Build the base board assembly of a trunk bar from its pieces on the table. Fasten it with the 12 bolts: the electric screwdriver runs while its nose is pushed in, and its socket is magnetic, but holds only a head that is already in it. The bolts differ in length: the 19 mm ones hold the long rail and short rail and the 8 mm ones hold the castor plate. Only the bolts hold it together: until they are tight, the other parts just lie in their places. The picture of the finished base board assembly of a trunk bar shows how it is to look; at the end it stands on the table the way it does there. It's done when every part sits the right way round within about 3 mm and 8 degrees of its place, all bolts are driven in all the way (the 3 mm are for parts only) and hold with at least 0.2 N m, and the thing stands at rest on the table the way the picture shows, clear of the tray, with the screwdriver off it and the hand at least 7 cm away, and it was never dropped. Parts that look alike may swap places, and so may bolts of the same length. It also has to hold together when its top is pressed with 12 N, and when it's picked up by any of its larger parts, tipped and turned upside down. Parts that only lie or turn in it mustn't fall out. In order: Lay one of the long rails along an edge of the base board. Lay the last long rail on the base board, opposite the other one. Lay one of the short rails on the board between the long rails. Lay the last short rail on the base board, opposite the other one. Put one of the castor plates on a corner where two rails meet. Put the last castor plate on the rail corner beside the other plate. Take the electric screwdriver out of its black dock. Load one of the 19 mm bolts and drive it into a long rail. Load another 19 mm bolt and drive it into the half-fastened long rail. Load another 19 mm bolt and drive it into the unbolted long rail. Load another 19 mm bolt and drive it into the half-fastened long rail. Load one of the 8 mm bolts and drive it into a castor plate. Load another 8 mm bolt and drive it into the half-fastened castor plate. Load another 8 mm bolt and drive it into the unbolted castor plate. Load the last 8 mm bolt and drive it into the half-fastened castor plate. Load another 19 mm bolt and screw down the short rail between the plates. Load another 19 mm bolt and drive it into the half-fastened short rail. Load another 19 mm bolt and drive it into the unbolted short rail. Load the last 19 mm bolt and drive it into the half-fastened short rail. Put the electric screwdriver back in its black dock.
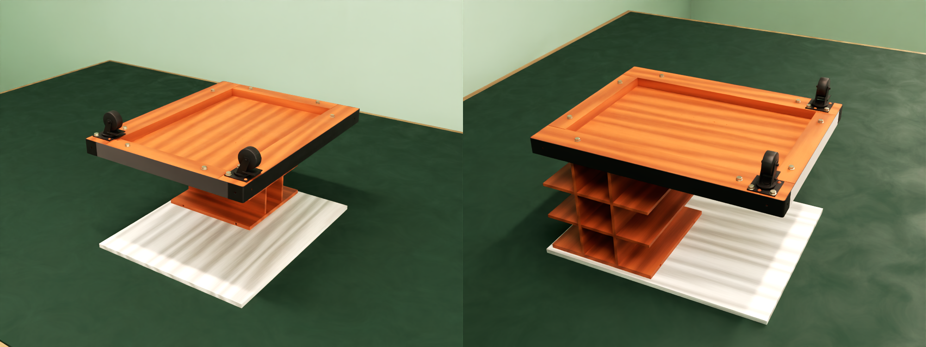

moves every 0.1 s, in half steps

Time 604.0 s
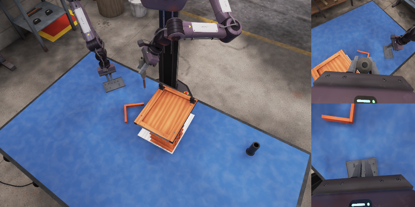C556 R407777482511597478407502465009e374651537 L464703439443580482470501595029e577664468

R457548546535504517500 L593500530502500499500
R475550526520502510500 L584514527
R492546514509500505500 L557530519
R498536506 L532544512
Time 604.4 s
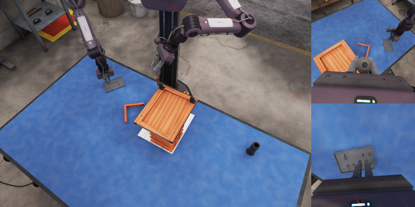C556 R399789491500600500406500467009e378657528 L484706445444581482470500595029e593664476

R501524502 L513540506
R500512500 L505528504
R500504500 L501516502
R499500502500500500500 L501506502
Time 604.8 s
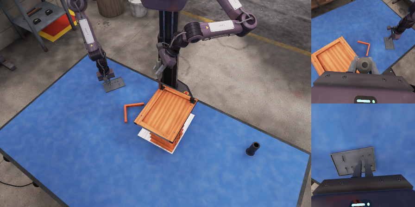C556 R399793491500600500406500467009e380659527 L485713445444581483470500595029e595666479

R501498502
hold
hold
hold
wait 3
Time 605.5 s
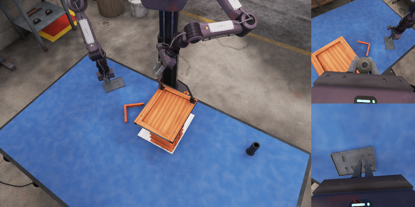C556 R399793491500600500406500467009e380659527 L485713446444581483470500595029e595666479

hold
hold
hold
hold
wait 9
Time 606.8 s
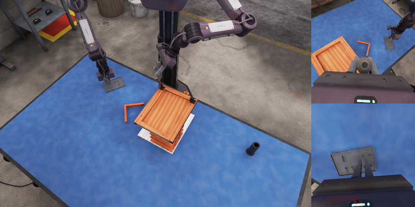C556 R399793491500600500406500467009e380659527 L485713446444581483470500595029e595666479

hold
hold
hold
hold
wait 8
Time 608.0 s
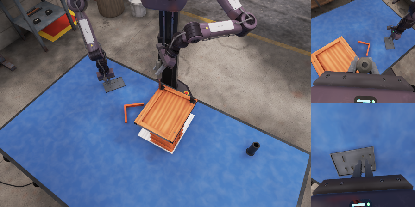C556 R399793491500600500406500467009e380659527 L485713446444581483470500595029e595666479

hold
hold
hold
hold
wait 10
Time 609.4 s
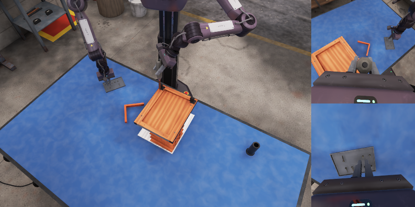C556 R399793491500600500406500467009e380659527 L485713446444581483470500595029e595666479

hold
hold
hold
hold
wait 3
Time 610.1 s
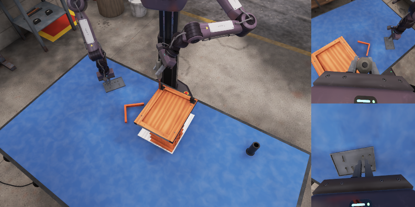C556 R399793491500600500406500467009e380659527 L485713446444581483470500595029e595666479

hold
hold
hold
hold
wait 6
